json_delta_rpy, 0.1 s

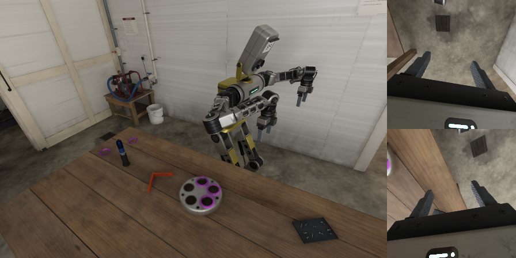R 332 -251 262, 1 0 -100, 0 100 0, 82. L 330 250 261, 0 0 -100, 0 100 0, 86. Base. Camera 686 -1071 854, -62 57 -54, 70 71 -7

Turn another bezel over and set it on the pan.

{"base": {"forward": -24.4, "left": 0.0, "turn_left": 0.0}}
